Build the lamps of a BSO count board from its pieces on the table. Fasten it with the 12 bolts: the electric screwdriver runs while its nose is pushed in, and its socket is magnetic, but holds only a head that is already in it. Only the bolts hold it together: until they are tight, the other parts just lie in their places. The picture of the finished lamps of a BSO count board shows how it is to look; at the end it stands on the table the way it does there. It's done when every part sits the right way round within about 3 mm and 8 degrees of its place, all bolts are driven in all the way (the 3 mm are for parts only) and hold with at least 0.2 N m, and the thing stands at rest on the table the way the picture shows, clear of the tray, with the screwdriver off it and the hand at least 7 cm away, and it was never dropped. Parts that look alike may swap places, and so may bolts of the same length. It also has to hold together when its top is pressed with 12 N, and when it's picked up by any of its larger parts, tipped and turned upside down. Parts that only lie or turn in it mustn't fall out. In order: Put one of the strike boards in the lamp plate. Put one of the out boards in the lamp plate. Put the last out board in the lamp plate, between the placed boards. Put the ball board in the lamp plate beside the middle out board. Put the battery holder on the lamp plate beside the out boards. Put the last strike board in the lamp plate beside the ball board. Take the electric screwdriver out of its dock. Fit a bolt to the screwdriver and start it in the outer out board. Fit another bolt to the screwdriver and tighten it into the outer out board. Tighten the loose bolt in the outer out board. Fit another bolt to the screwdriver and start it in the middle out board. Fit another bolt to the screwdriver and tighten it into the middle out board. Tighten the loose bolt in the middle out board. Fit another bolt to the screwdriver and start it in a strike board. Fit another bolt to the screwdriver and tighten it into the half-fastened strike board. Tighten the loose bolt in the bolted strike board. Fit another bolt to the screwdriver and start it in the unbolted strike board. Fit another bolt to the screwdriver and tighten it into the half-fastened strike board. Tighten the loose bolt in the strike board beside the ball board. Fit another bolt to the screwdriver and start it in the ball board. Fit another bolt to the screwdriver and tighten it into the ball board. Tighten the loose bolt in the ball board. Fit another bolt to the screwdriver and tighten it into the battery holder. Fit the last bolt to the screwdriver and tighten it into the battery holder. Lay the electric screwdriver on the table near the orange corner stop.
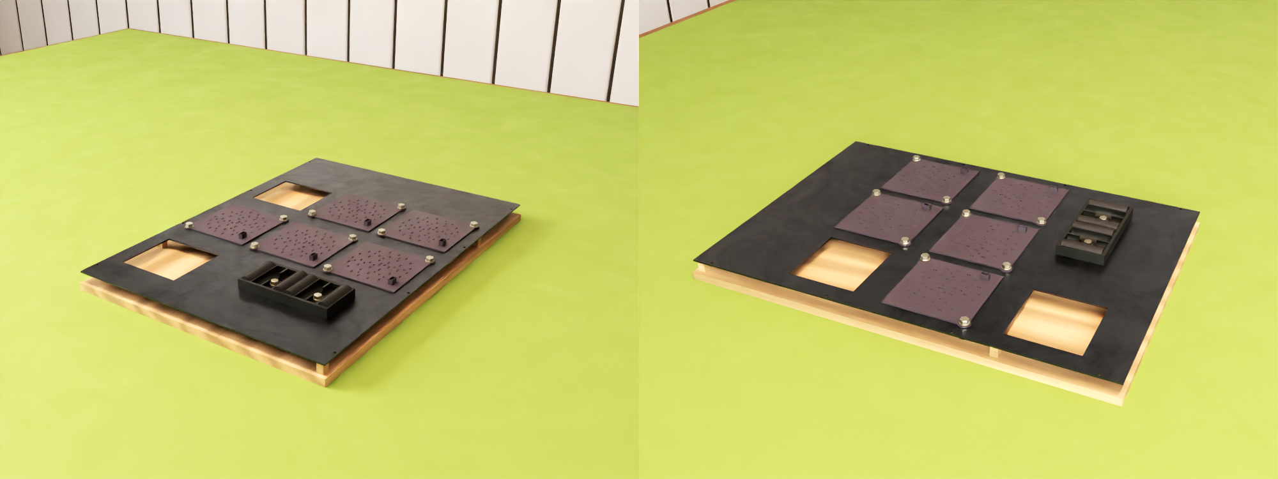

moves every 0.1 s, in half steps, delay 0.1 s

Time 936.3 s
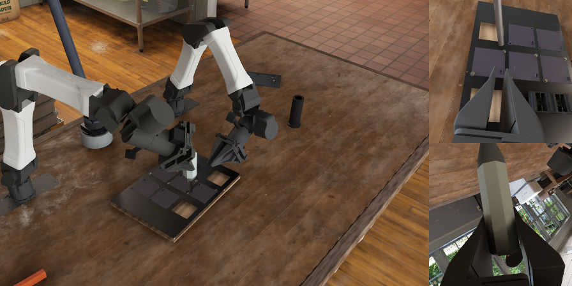C537 R493669460577555531494458591034 L508701491444553436421489560012

R542416571460492461500 L574498525500478498500
R545410573459494457500 L565498521500482498500
R550408573460496455500 L550498515500486498500
R547408568462498453500 L533500506
R544410561466498454500
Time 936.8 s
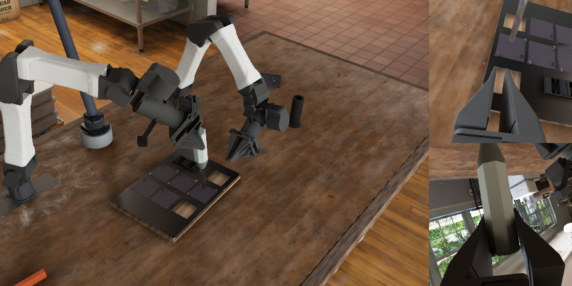C537 R499665474583553519486486598034 L519701495452553430414489550012

R536418546474500456500
R531426533480500458500
R524430519485500461500
R520430509
R520424503
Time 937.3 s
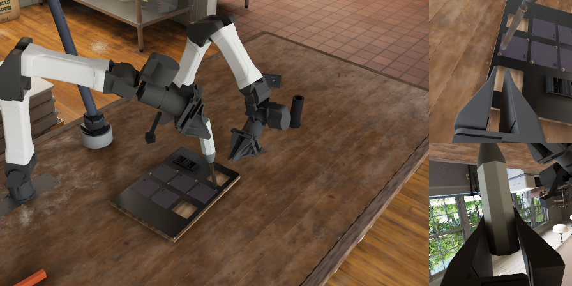C537 R501666481586548513485500599034 L519700495453553430414489550012

hold
hold
hold
hold
hold
hold
hold
hold
hold
hold
hold
hold
hold
hold
hold
hold
hold
hold
hold
hold
hold
hold
hold
hold
hold
L506504500
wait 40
R523418500
R525424500500500469500
R524430502499498471500
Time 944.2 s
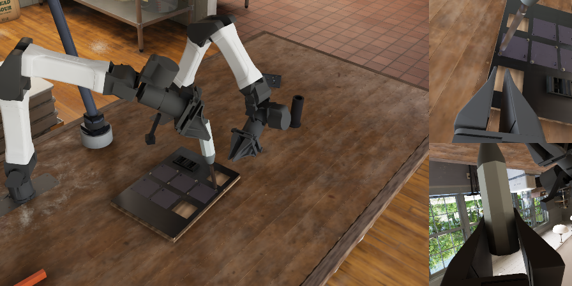C537 R501667481586549513485500599034 L520700495453553429414489550012

R526432504
R526436503
R524442502
R522448504501498473500
R520452503500498475500
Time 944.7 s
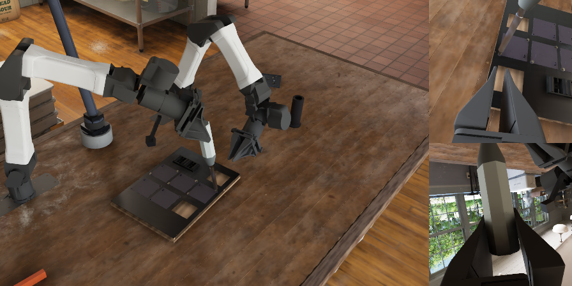C537 R501669481586548513485500599034 L520700495453553429414489550012

R522450504499498479500
R524454502500498484500
R529460499500498492500
R541466502498498501500
R549470502498500510500
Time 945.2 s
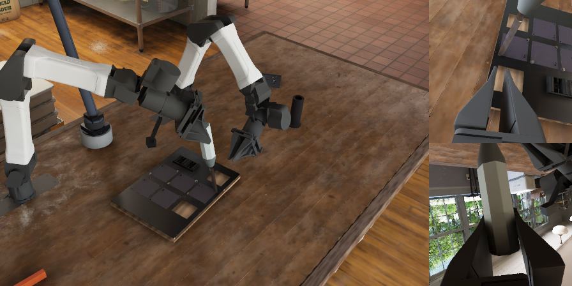C537 R503670481585551514485499599034 L520700495453553429414489550012

R552476499497500514500
R548480498496500516500
R541482500497500512500
R531484500497500505500
hold
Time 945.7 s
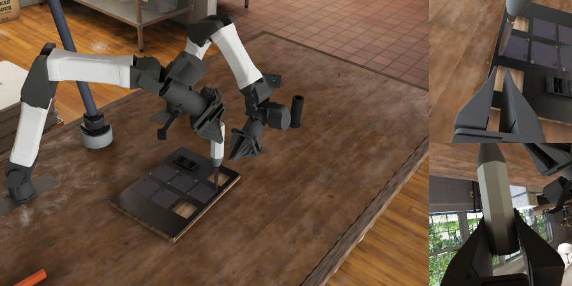C537 R510669481576564513485498599034 L520700495453553429414489550012

hold
hold
hold
hold
hold
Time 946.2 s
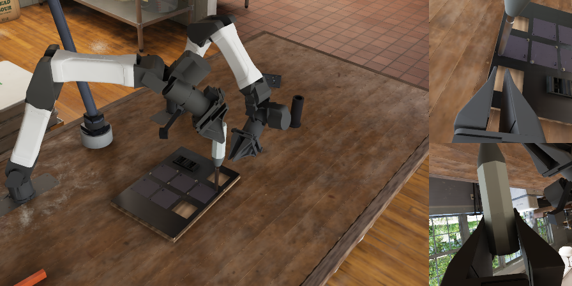C537 R510669481576564513485498599034 L520700495453553429414489550012

hold
hold
hold
hold
hold
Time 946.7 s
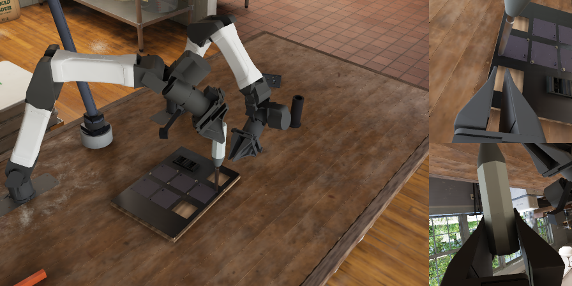C537 R510669481576564513485498599034 L520700495453553429414489550012

hold
hold
hold
hold
hold
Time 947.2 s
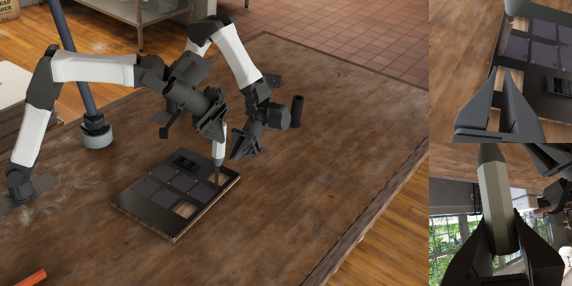C537 R510669481576564513485498599034 L520700495453553429414490550012

hold
hold
hold
hold
hold
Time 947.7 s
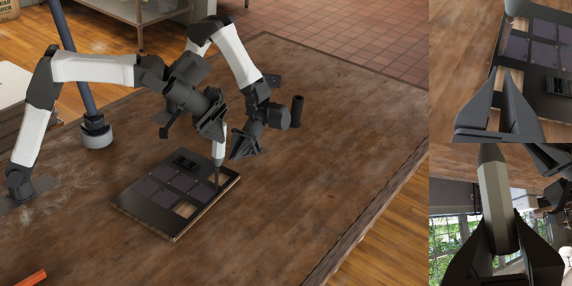C537 R510669481576564513485498599034 L520700495453553429414490550012

hold
hold
hold
hold
hold
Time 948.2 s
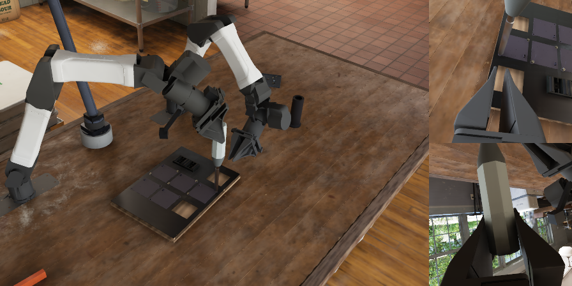C537 R510669481576564513485498599034 L520700495453553429414490550012

hold
hold
hold
hold
hold
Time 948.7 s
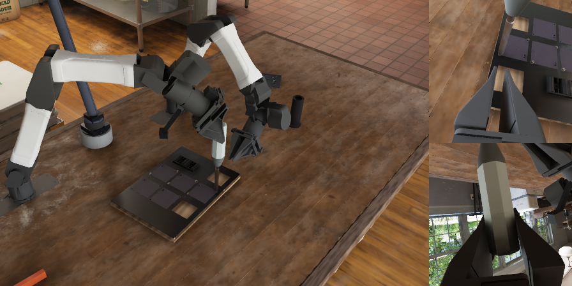C537 R510669481576564513485498599034 L520700495453553429414490550012

hold
hold
hold
hold
hold
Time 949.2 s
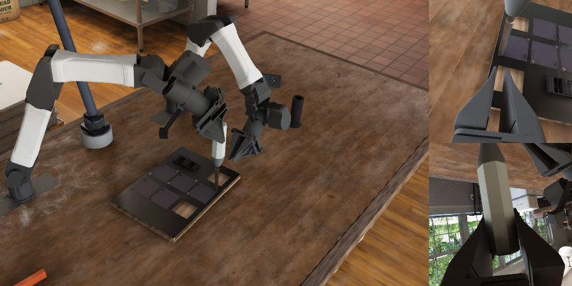C537 R510669481576564513485498599034 L520700495453553429414490550012

hold
hold
hold
hold
hold
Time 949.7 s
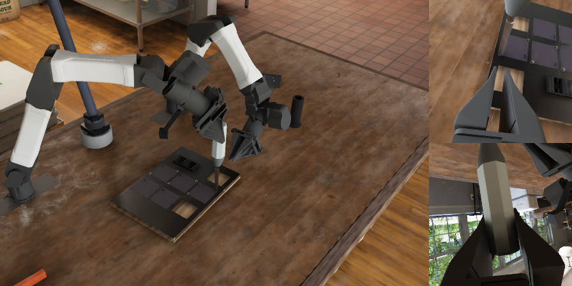C537 R510669481576564513485498599034 L520700495453553429414490550012

hold
hold
hold
hold
hold
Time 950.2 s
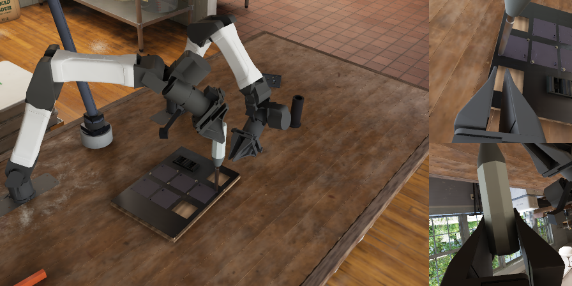C537 R510669481576564513485498599034 L520700495453553429414490550012

hold
hold
hold
hold
hold
